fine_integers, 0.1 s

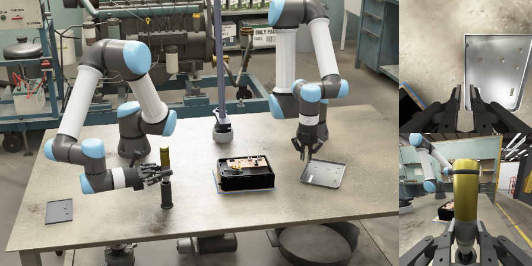R 534 -309 152, -17 99 0, 99 17 0, 33. L 377 279 76, 0 0 -100, 51 86 0, 16. Camera 2127 -376 1045, -90 11 -43, 14 99 -3
53390,-30881,15168,-10866,-12869,-10758,3304,37698,27853,7595,-8306,-30284,15,1631

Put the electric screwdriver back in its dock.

53410,-30887,14718,-10905,-12906,-10751,2347,37701,27857,7595,-8305,-30285,10,1630
